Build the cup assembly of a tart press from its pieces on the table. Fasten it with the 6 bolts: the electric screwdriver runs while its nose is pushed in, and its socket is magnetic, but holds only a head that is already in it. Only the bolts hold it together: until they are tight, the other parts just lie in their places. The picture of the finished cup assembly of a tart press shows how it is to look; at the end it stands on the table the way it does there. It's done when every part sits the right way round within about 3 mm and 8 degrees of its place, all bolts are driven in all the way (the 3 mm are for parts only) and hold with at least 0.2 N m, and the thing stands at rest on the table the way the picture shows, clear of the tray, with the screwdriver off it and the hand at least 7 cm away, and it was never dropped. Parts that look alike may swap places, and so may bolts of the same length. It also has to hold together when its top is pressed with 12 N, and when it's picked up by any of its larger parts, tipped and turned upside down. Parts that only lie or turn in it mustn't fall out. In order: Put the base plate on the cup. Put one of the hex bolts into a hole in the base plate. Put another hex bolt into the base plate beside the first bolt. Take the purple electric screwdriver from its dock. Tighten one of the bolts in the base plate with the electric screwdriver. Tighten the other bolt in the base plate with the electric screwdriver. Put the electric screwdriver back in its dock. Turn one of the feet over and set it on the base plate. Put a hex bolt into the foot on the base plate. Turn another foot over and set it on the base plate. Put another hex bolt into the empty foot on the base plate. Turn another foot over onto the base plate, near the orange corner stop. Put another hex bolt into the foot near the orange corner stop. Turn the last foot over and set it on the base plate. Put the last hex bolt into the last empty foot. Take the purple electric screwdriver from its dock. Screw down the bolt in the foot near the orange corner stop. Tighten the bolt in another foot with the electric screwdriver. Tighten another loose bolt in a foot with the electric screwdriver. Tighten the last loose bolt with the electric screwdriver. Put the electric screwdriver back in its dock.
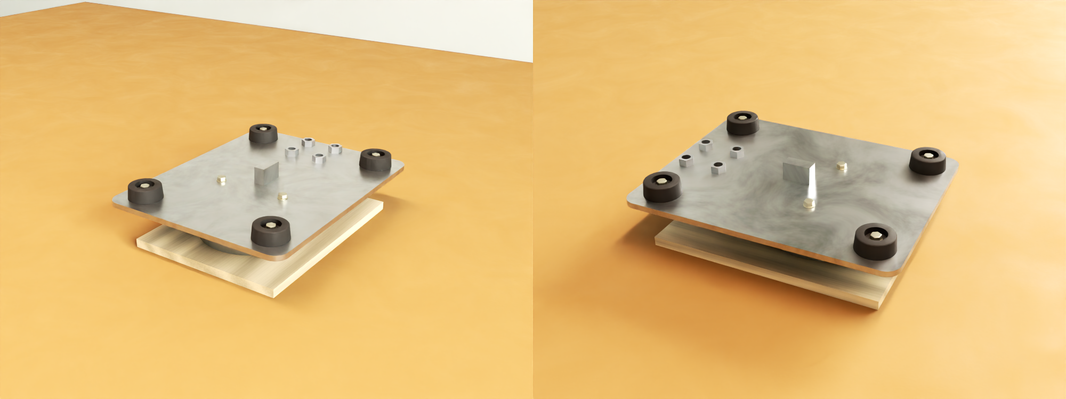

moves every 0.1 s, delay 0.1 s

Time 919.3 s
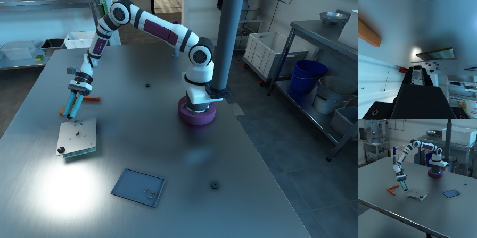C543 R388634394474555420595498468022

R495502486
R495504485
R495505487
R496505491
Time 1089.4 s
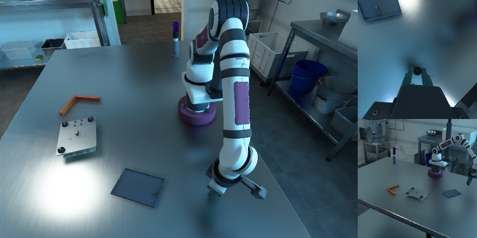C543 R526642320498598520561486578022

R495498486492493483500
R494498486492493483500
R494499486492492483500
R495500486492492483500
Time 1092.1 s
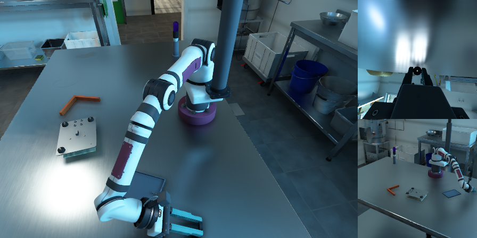C543 R516646297584555500502498600022

hold
hold
hold
R500500500500500502500
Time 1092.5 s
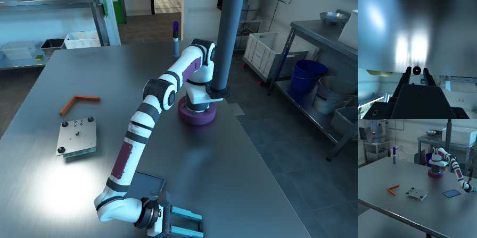C543 R516646297584555500502498600032

R501500500500500505500
R501499500500500509500
R500499500500500514500
R500499500500500518500
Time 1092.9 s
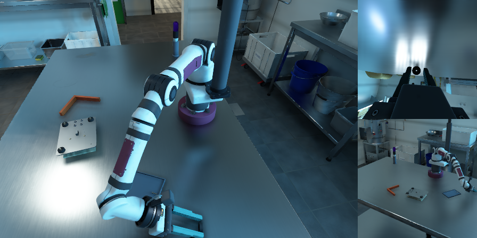C543 R516646297580560499502499600032

R500498500500500520500
R501498500501499520500
R500499500501499520500
R500499500500500520500
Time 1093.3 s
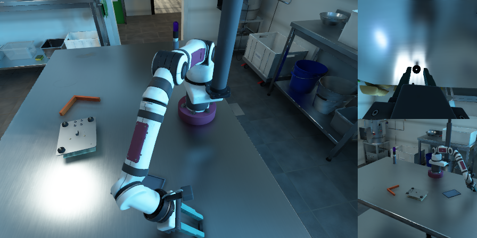C543 R516646297561579499502499600032

R501499500500500520500
R501499500501500520500
R501499499501500520500
R501499499500500520500
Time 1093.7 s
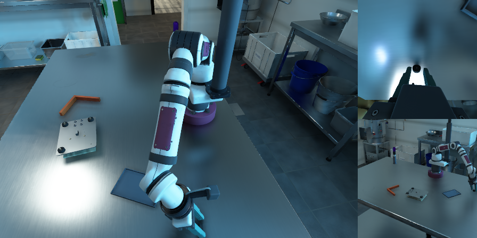C543 R516646297536593499502500600032

R501500500500500521500
R501500500500500521500
R501501500501500520500
R500501500501500520500
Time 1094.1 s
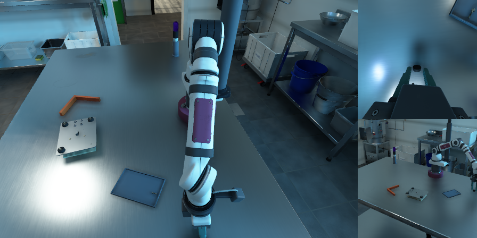C543 R516645297508600499502501600032

R500501500500500520500
R500501500500500520500
R500501500500500520500
R499501500500500521500
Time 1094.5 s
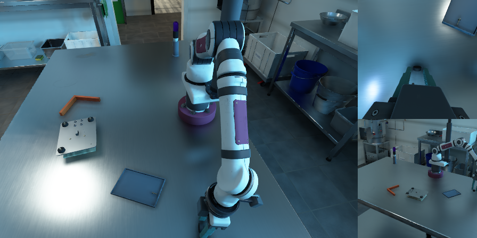C543 R516646297479598499502501600032

R499502500500500521500
R500502500500500520500
R500501500500500519500
R500501500500500515500
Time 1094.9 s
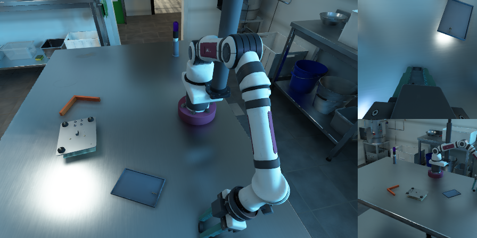C543 R516646297452588499502502600032

R500501500500500511500
R500500500500500506500
hold
hold
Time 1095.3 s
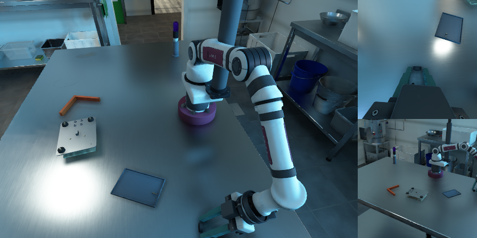C543 R516646297438579499502502600032

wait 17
R501501500
hold
R501502500
R500503500
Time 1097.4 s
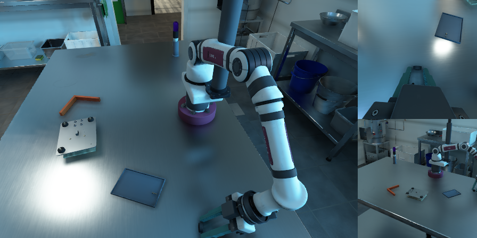C543 R516646297438579499502502600032

R500503500
hold
hold
R500502500500499500485
hold
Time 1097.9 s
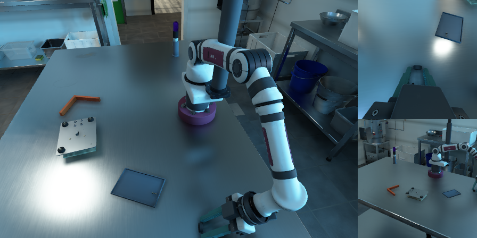C543 R516647296438579499502502600032

hold
hold
hold
R500502499500500500493
R500502499500500500504
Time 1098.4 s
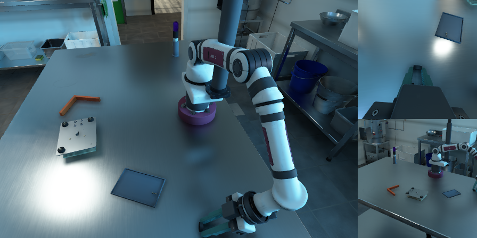C543 R516647297438578499501502600022

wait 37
R500500500
R499498500
R497495502501499499500
R494491504503497498500
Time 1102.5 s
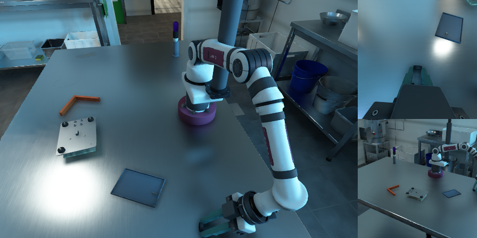C543 R516647297438578499501502600022

R489489508506494496500
R483490513509492493500
R479492517511491492500
R477494519513490491500
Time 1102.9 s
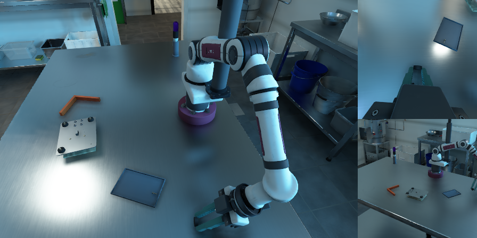C543 R511643300443582500493495600022

R476495519514489491500
R476495519513488491500
R476495519513488491500
R476495519513489491500
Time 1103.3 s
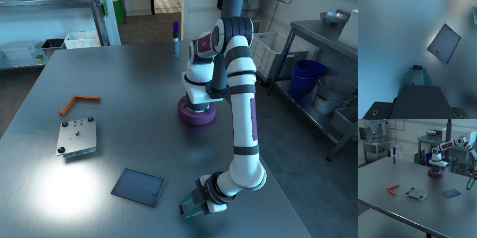C543 R502641308453588507475479595022

R476496518513489491500
R476496518513488491500
R476496519514488492500
R476496519514489492500
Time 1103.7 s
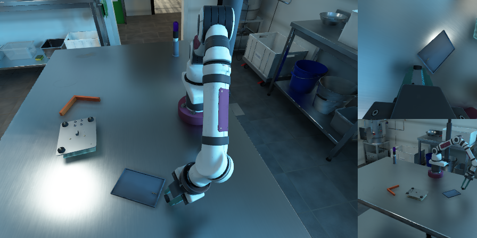C543 R492639315464592517456467584022

R476497519513489491500
R475497519513488491500
R475496519513488491500
R476495519513488491500
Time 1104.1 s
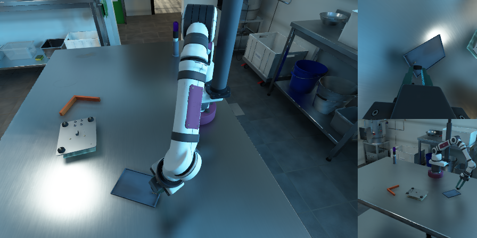C543 R481638323472591529439460568022

R476495520513488491500
R475496519513488492500
R474497519513488492500
R474497519513488491500
